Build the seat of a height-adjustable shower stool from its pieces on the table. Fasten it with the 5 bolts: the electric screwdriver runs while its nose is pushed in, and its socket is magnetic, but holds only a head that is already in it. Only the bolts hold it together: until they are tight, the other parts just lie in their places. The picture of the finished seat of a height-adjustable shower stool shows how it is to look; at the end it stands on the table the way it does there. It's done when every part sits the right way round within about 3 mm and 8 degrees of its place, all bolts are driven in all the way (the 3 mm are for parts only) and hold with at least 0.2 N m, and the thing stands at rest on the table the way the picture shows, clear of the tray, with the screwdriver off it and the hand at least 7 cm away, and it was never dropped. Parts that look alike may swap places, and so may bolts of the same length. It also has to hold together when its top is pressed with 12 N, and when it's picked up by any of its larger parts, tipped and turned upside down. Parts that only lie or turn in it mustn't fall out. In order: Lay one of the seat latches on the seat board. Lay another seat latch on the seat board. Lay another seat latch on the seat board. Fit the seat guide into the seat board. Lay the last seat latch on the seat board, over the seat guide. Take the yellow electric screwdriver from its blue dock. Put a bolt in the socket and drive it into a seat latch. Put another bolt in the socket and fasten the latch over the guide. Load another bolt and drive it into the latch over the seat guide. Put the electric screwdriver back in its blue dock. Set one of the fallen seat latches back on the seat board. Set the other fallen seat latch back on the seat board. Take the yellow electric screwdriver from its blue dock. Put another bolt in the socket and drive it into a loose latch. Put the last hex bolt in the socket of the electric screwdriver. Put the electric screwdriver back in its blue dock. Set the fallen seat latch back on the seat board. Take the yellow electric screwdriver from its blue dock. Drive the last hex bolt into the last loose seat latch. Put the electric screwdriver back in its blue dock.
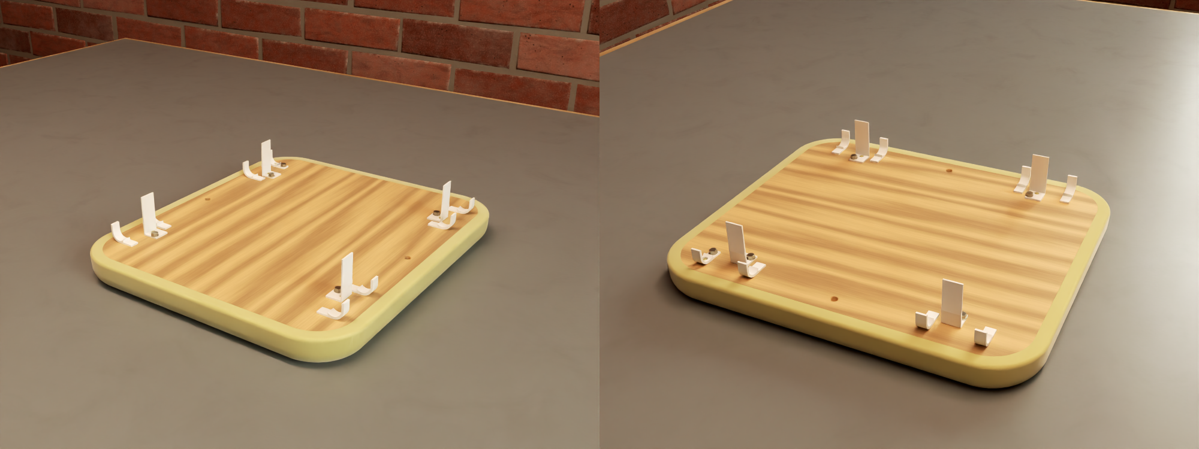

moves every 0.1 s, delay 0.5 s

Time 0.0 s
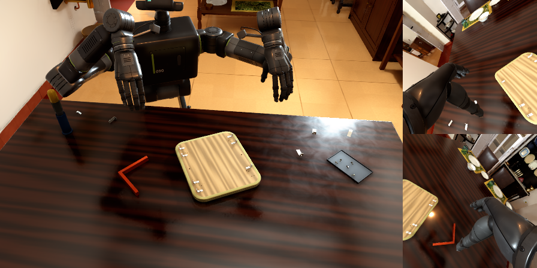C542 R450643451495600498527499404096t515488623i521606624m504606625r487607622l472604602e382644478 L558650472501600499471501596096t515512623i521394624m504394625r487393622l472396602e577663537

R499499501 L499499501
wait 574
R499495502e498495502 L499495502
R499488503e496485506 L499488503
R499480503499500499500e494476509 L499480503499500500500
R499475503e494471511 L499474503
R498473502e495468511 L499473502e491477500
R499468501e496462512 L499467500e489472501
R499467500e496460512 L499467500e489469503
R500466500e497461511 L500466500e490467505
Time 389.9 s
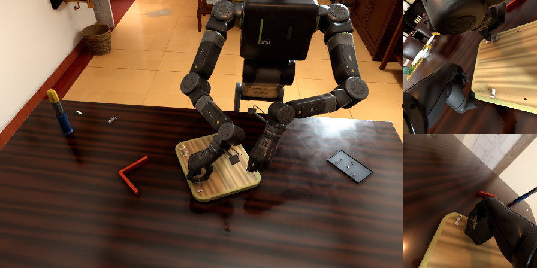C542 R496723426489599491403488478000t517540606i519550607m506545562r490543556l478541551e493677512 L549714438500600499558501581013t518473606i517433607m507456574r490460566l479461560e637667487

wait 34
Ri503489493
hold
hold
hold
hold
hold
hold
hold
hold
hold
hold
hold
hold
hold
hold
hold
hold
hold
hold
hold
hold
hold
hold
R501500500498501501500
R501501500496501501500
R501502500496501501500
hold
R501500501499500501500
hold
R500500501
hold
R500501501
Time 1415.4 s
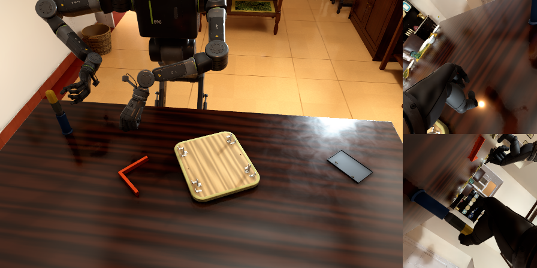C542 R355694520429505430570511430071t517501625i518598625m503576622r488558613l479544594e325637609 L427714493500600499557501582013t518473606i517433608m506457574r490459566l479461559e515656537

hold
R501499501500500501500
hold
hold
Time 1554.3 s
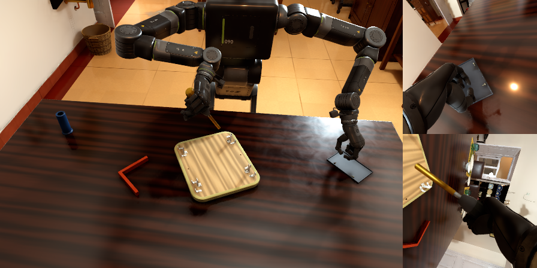C542 R485668456424551459544494411000t516552619i525551626m505539619r490538573l478536570e433627511 L641728465477597489443496582000t517464607i518442608m507457570r490459563l479461559e674649553

hold
hold
Lm500500501
hold
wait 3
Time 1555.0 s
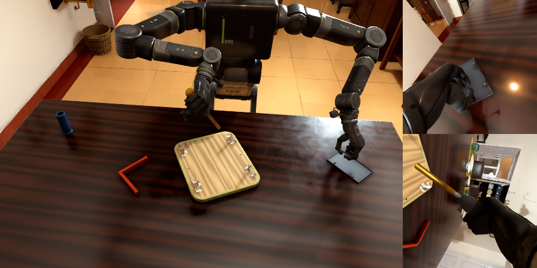C542 R485668456424551459544494411000t516552619i525551626m505539619r490538573l478536570e433627511 L641728465477597489443495582001t517465606i518441608m506457574r490459566l479461560e674649553

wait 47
R494496497 L497499499
R486491491 L493499497498499499500
R477487484 L492499497
R472484480
R473484480
R480488485
R488492491
hold
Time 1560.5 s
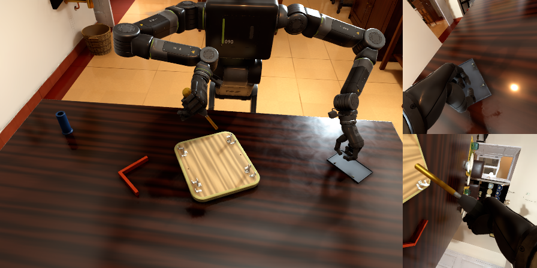C542 R482666453424551459544494411000t516552619i525551626m505539619r490538573l478536570e431626513 L639729464477597488443497582001t517465606i518441608m506457574r490459566l479461560e673651553

hold
hold
hold
hold
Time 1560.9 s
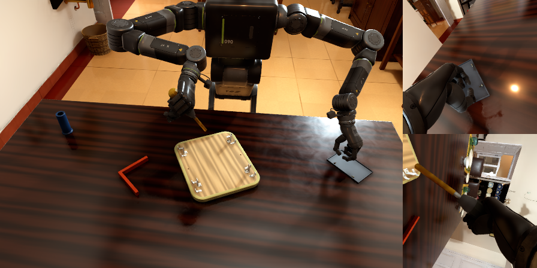C542 R472661445424551460544495410000t516552619i525551626m505539619r490538573l478536570e426624518 L639728463478597487442497582001t517465606i518441608m506457574r490459566l479461560e673652553

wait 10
L499499500
L494501497499501500500
L487503492
L485506491
L488508493500501499500
L493509497
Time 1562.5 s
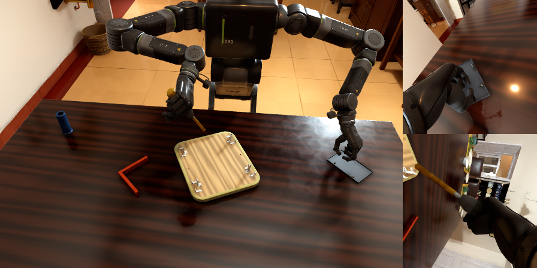C542 R471661445424551459544494411000t516552619i525551626m505539619r490538573l478536570e425624519 L639728463478597487442497582001t517465606i518441608m506457574r490459566l479461560e673652553

L497509500
L499507501
hold
hold
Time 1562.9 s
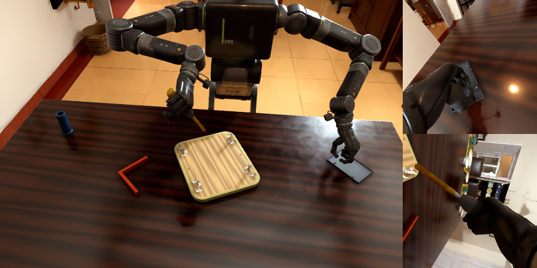C542 R471661445424551459544494411000t516552619i525551626m505539619r490538573l478536570e425624519 L635730461477597487443498582001t517465606i518441608m506457574r490459566l479461560e671659551

hold
hold
hold
hold
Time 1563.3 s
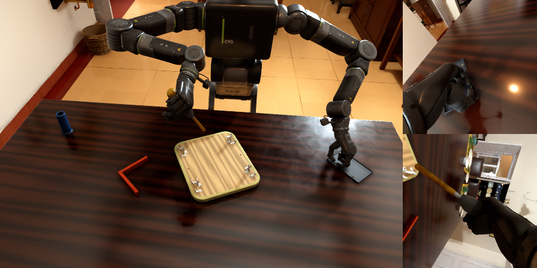C542 R471661445424551459544494411000t516552619i525551626m505539619r490538573l478536570e425624519 L633734460478597487444498583001t517465606i518441608m506457574r490459566l479461560e669663551

hold
L500500501
hold
hold
L499501501
Li499500500
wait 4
Le496509505
Lt500496500i500504500
hold
Li500504500
Lt500498500i501504500
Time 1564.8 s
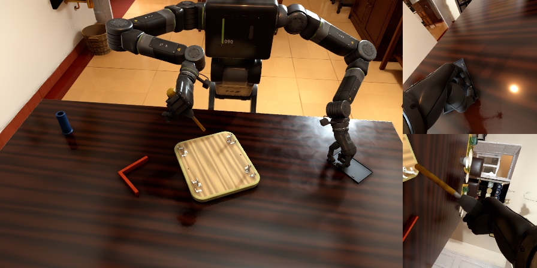C542 R471661445424551459544494411000t516552619i525551626m505539619r490538573l478536570e425624519 L633735460478597487444498583000t518464606i518441607m506457574r490459566l479461560e668664551

Lt500500501i500499501
Lt500500499i500501499m500500499r500500499l500500499
Lt500499499i500501499m500500497r500500497l501500497
Li500503499
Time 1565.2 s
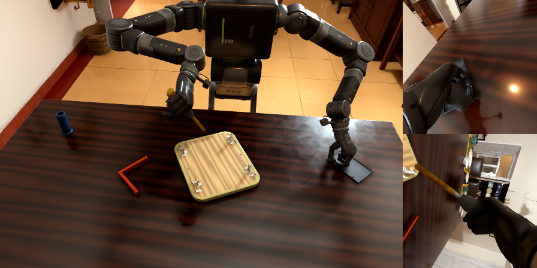C542 R471661445424551459544494411000t516552619i525551626m505539619r490538573l478536570e425624519 L633735460478597487444498583000t518461606i519444607m506457574r490459566l479461560e668666552

Lt500498499m500500497r500500497l501500497
Lm500500497r500500497
L499498501m500500497l500500498
L499494501t500497499m500500497r499500497l500499498
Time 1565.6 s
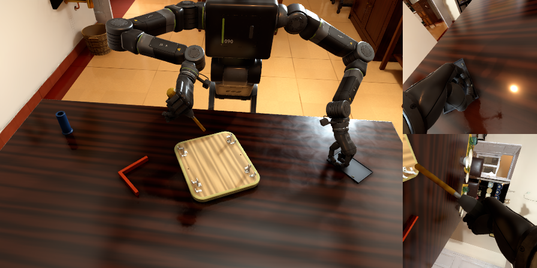C542 R471661445424551459544494411000t516552619i525551626m505539619r490538573l478536570e425624519 L633735460478597487444498583000t518461606i519445607m506457574r490459565l479461559e668666552

L499490500i500503499m500500497
L500489500m500500497r500499498l500499498
L500491500m500499498
Lm500499498r500499499l500499499
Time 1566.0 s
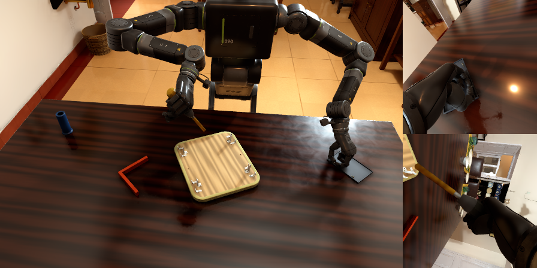C542 R471661445424551459544494411000t516552619i525551626m505539619r490538573l478536570e425624519 L633735460478597487444498583000t518461606i519446607m506456570r491459562l479461556e668666552

Lr499499499l500499499
hold
Li501503498r500499499
hold
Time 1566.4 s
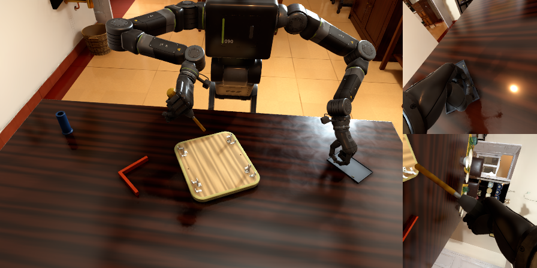C542 R471661445424551459544494411000t516552619i525551626m505539619r490538573l478536570e425624519 L633732460478597487444498583000t518460606i519447607m506456566r490459559l479460553e668664552

hold
hold
hold
hold
hold
